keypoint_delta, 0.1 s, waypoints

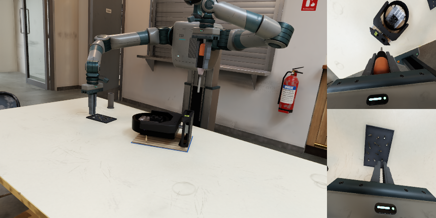R -373 440 1451, 0 100 -1, -45 0 -89, 9. L 184 105 1214, 0 100 0, -58 -1 81, 35. Base. Camera 475, 2 26 97, 100 -8 0

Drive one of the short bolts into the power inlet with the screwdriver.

R498501500501500504498500496 L500500500507499492493499509 B500500500
